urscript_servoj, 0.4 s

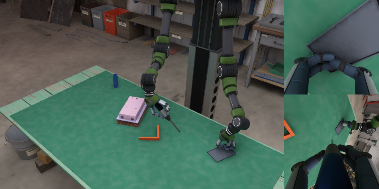R joints -26 29 61 7 -76 -90, 578 155 215, -15 74 -66, -44 54 71, 26, tips 0 -21 144, 12 23 146, -12 21 146. L joints 48 15 51 32 -82 64, 381 492 4, -11 5 -99, 50 -86 -10, 0, tips 0 3 127, 12 -3 129, -12 -4 129. Torso joints 780. Base. Camera 1633 961 1231, -61 -57 -55, -68 73 -1
servoj([-0.4612, 0.5009, 1.0705, 0.1238, -1.3211, -1.5662]) # right
rq_move(203) # right
set_thumb([0.000, -0.021, 0.144]) # right
set_index([0.012, 0.023, 0.146]) # right
set_middle([-0.012, 0.021, 0.146]) # right
servoj([0.8399, 0.2606, 0.8870, 0.5509, -1.4318, 1.1245]) # left
rq_move(255) # left
set_thumb([0.000, 0.003, 0.127]) # left
set_index([0.012, -0.003, 0.129]) # left
set_middle([-0.012, -0.004, 0.129]) # left
set_torso([0.780])
set_base([0.000, 0.000, 0.0000])

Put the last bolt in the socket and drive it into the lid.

servoj([-0.4611, 0.5009, 1.0728, 0.1231, -1.3238, -1.5661]) # right
rq_move(233) # right
set_thumb([0.000, -0.002, 0.137]) # right
set_index([0.012, 0.006, 0.141]) # right
set_middle([-0.012, 0.007, 0.142]) # right
rq_move(234) # left
set_thumb([0.000, 0.015, 0.130]) # left
set_index([0.012, -0.013, 0.131]) # left
set_middle([-0.012, -0.013, 0.130]) # left
set_base([0.000, 0.000, 0.0002])
